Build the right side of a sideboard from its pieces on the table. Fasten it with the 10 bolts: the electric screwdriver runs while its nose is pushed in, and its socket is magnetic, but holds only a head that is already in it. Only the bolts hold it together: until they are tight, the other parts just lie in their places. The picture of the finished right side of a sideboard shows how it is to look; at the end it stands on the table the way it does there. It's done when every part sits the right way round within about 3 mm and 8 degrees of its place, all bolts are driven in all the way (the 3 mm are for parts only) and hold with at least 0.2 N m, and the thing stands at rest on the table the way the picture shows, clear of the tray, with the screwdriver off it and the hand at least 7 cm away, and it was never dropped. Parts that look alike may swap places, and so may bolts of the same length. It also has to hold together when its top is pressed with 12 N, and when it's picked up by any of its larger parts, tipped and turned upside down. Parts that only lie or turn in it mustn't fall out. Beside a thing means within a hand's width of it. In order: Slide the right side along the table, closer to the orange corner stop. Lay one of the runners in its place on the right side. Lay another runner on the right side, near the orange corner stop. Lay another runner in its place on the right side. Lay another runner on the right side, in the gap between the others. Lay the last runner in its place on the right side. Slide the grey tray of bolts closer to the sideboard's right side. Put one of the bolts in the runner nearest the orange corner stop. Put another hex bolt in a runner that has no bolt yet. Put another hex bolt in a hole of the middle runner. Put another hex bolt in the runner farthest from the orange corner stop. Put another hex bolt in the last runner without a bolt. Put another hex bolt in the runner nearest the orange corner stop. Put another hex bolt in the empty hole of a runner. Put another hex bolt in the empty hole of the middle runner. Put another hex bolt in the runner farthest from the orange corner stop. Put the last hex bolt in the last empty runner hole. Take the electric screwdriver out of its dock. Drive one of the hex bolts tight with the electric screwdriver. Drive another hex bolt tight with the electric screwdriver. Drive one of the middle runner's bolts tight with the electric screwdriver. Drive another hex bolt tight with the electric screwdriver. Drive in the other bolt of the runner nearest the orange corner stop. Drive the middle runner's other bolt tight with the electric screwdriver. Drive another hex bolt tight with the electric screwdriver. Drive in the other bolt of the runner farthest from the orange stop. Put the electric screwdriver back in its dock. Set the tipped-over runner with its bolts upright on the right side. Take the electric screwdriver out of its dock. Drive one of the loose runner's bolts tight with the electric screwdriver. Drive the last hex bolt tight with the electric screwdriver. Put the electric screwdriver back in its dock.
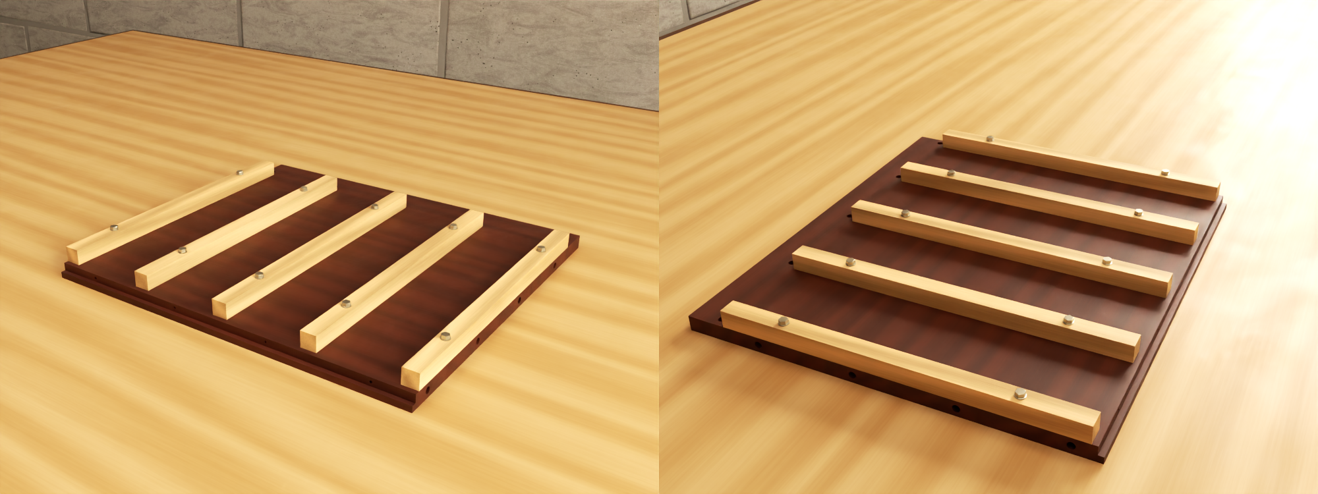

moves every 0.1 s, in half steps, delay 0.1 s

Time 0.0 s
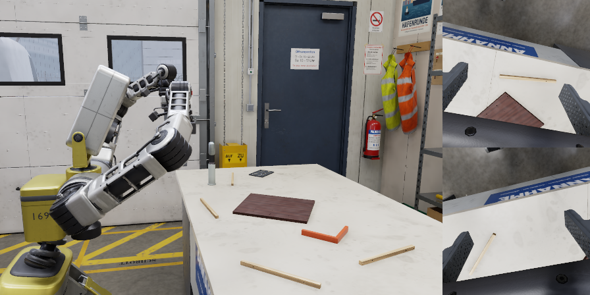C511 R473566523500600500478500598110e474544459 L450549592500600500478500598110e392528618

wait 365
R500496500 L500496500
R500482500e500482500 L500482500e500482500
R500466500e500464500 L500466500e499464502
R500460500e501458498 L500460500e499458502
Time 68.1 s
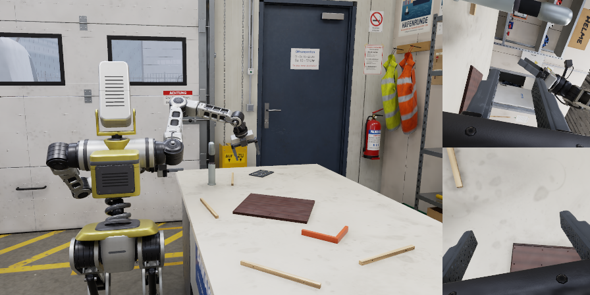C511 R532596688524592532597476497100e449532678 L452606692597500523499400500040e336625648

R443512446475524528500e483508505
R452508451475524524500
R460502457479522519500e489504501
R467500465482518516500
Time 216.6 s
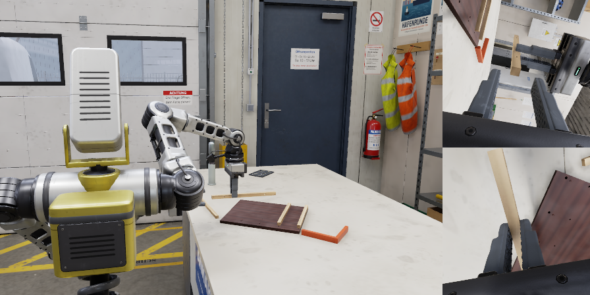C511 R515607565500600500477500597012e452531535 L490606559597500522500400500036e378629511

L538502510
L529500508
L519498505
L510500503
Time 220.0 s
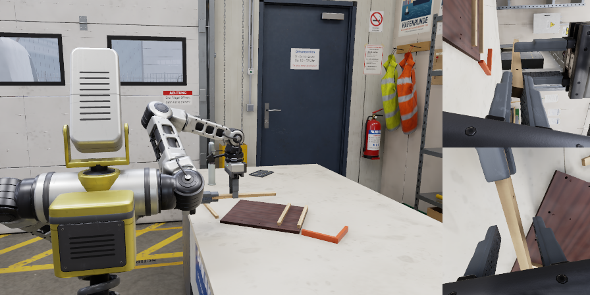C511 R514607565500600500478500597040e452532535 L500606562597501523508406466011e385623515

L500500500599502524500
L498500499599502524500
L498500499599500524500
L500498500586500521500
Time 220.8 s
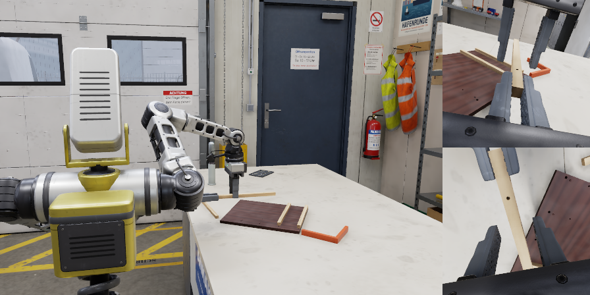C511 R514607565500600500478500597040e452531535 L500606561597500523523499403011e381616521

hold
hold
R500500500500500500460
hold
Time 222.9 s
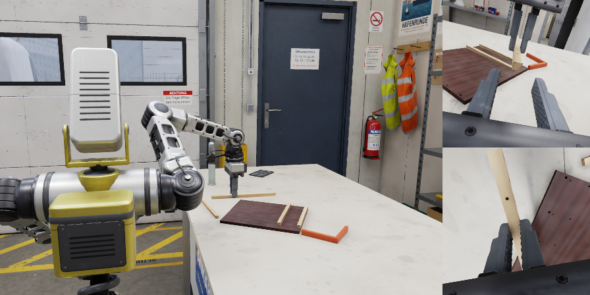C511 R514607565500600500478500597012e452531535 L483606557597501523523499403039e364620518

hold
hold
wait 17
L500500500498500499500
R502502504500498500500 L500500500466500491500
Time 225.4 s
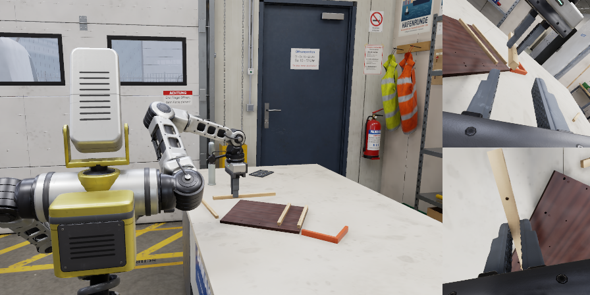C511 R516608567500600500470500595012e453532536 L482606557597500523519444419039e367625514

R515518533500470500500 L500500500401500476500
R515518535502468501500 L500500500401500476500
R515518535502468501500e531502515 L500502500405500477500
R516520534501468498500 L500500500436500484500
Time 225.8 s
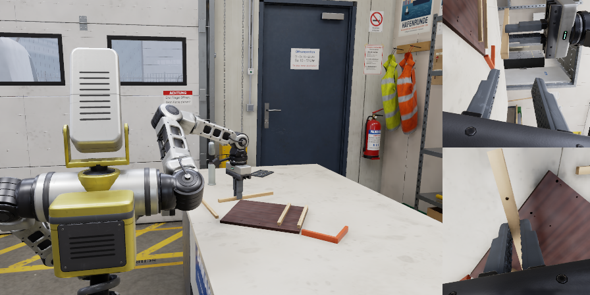C511 R519612574500600500449500586012e459534540 L482606557597500523505402481039e373632507

R518520535501468498500
R515518535500468500500
R515518535500468500500 L501500498500500500500
R516518534500468500500
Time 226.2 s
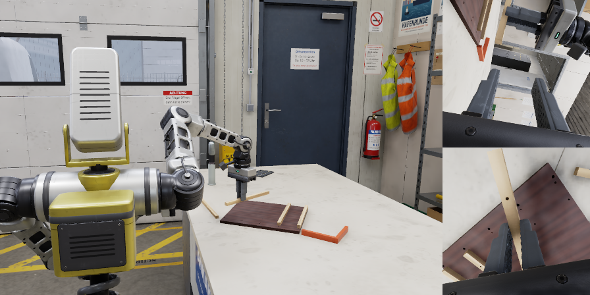C511 R522616582500600500429500570012e466536544 L482606557597500523500400501039e376634505

R516518534500468500500e534510512
R516518534500468500500
R516516534503468500500
R513516531503472500500
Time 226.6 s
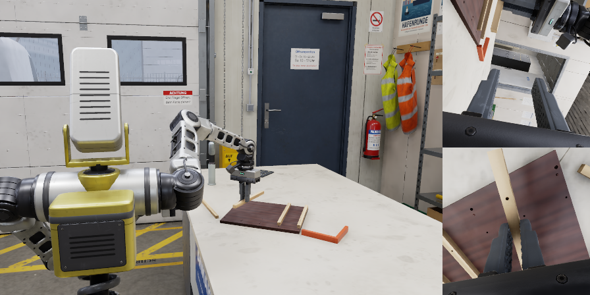C511 R526620589500600499415500553012e473539547 L482606557597500523500400501039e376634505

R511514527500476500500
R509510520500482500500
R506508512500488500500
R502504507
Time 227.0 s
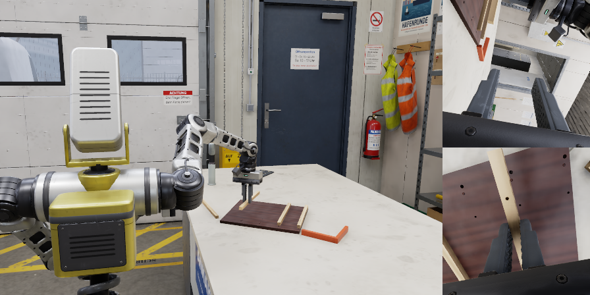C511 R529623595500600500407500536012e478543550 L482606557597500523500400501039e376634505

R500500503500498500500
R500500500
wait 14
R502506504
R502514510
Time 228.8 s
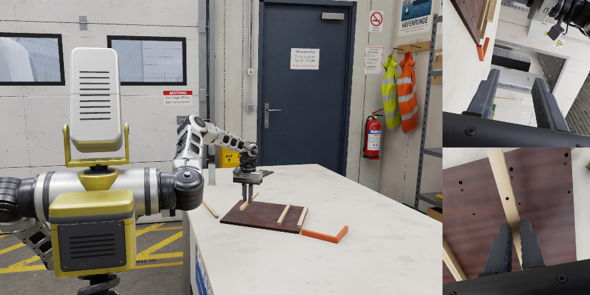C511 R529623596500600500406500533012e479544550 L482606557597500523500400501039e376634505

R500526518
R501534524
R501538524
R501536521
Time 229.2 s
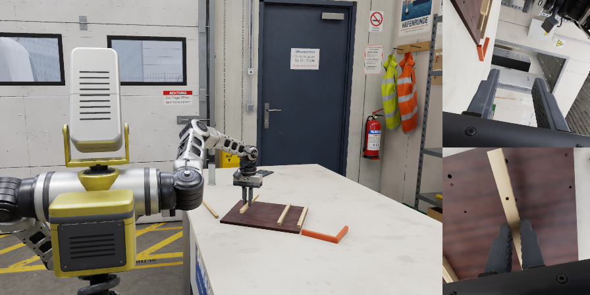C511 R529629599500600499406500533012e481549552 L482606557597500523500400501039e376634505

R500528516503500500500
R500520510e501520506
R500514503
R500508503
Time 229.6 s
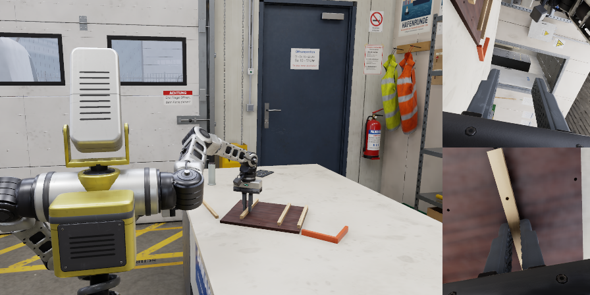C511 R529635603500600500406500534012e482555554 L482606557597500523500400501039e376634505

R500506500
hold
R500504500
R500504500
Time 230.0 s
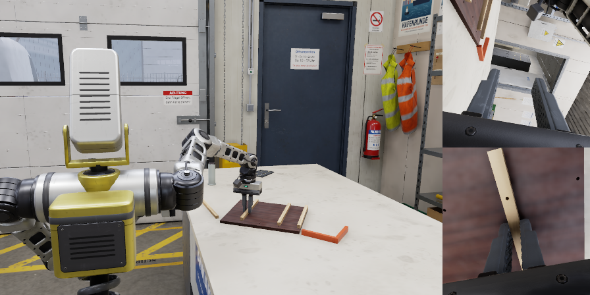C511 R529636603500600501406500533012e482556555 L482606557597500523500400501039e376634505

R500504500499500502500
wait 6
R500504500497500500523
hold
R500504500500500500500
hold
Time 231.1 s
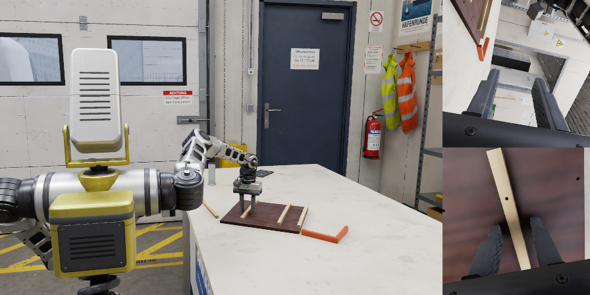C511 R529637603500600500406500533034e482557555 L482606557597500523500400501039e376634505

hold
R500494500
R500486500
R500470497
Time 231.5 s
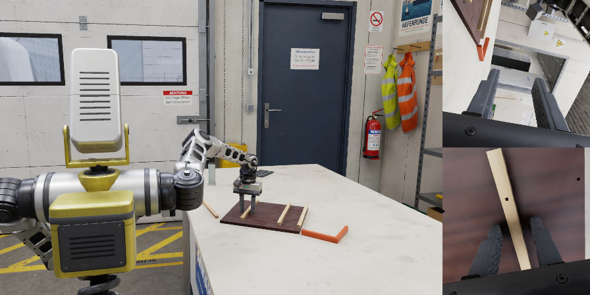C511 R529637603500600501406500533034e482556555 L482606557597500523500400501039e376634505

R499454494500500500503
R496442492
R495438491500500500507
R498446490
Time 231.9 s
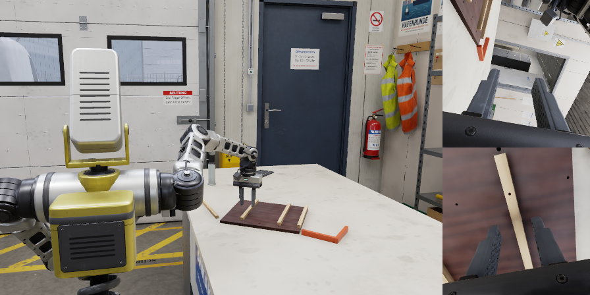C511 R529629602500600501406500533038e480551553 L482606557597500523500400501039e376634505

R498462493
R500480497e504486495
hold
hold
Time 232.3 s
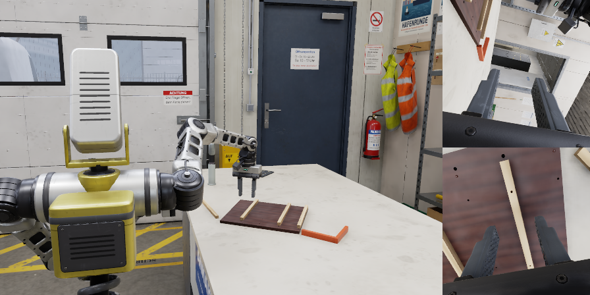C511 R528618601500600501406500533044e479546551 L482606557597500523500400501039e376634505

R500500500
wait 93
R501500498
R508500491499504502500
R518500481499510502500
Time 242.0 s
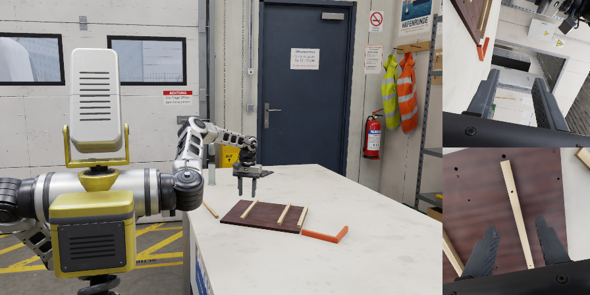C511 R529618600500600501406500533044e479546551 L482606557597500523500400501039e376634505

R529500467500516503500
R539502455499520504504
R552502442499526504500e529482493
R560502433501530506500
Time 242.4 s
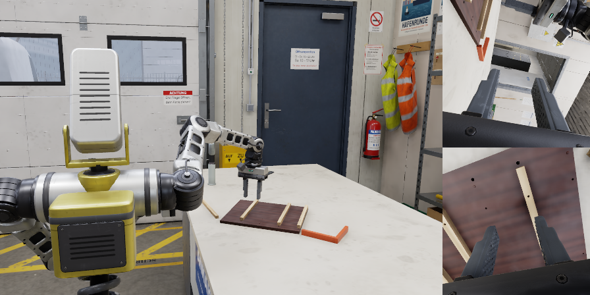C511 R533618595498600501409498542044e482544550 L482606557597500523500400501039e376634505

R560500430501530506500
R558502429499530504503
R558502429499532504500e541488487
R556502427499532504500
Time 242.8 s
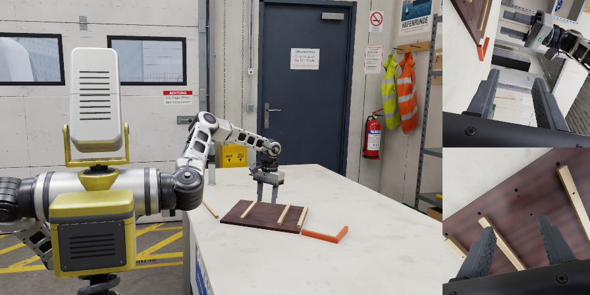C511 R548619578494600502423494563051e489541548 L482606557597500523500400501039e376634505

R555500426499530504500
R555500426497530503504e545494485
R553502425499530502500
R552504424499530502500
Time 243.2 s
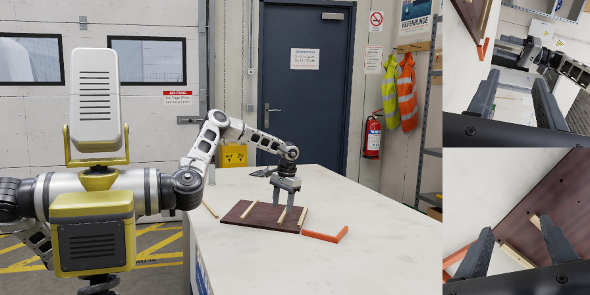C511 R560619562491600503440492580055e499538545 L482606557597500523500400501039e376634505

R550502422499530502500
R547502420499530502504e546498478
R544502420499530502500
R544502420499530502500
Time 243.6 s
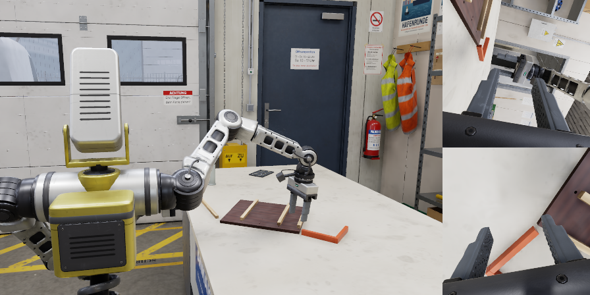C511 R571619544490599505461492592059e509538541 L482606557597500523500400501039e376634505

R543502419499530502500e546502475
R540500416498530499504
R537500414498528499500
R534502414497528500500
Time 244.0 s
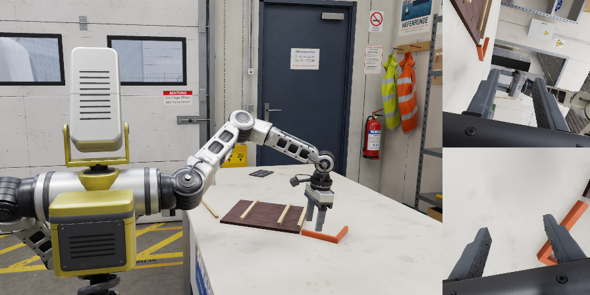C511 R580620525491599506483492598063e520539535 L483606557597500522500400501039e376634505

R532502413497528500500e541508469
R531500412497528497503
R527500409497528497500
R526500411497528497500
